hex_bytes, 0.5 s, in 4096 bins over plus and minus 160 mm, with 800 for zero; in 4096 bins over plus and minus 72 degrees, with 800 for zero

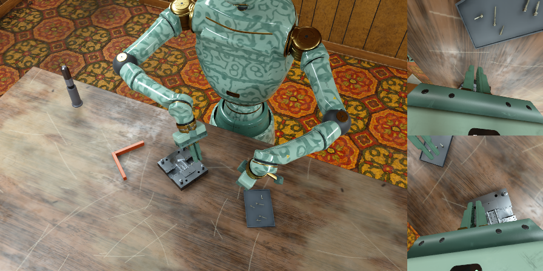R -43 1185 867, 24 89 -39, -84 0 -54, 6. L 111 1202 777, -29 92 26, -54 6 -84, 7. Base. Camera 1279, -1 77 63, 100 2 0

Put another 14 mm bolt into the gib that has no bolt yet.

53FB4480C6F381A9FCFFCB5595D7E57ACBFE77BEBB800800800
